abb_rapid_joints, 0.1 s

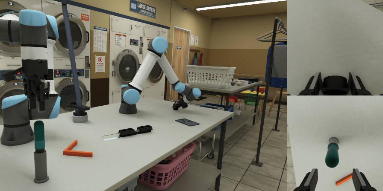R joints -31 -9 109 100 90 60, 491 -520 1032, 0 0 -100, -100 1 0, 56. L joints -49 27 119 121 141 -58, 304 786 792, -76 30 -58, 36 93 0, 45. Camera 1199 -854 1196, -60 78 -17, 79 62 4
T_ROB_R: MoveAbsJ [-30.5,-8.6,109.0,100.3,90.1,60.0], vmax, fine, tool0;
T_ROB_R: g_MoveTo 55.7;
T_ROB_L: MoveAbsJ [-49.3,27.3,119.1,120.6,140.5,-58.0], vmax, fine, tool0;
T_ROB_L: g_MoveTo 44.9;

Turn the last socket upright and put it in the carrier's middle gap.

T_ROB_L: MoveAbsJ [-49.3,26.9,119.1,120.1,140.5,-58.0], vmax, fine, tool0;
T_ROB_L: g_MoveTo 37.2;
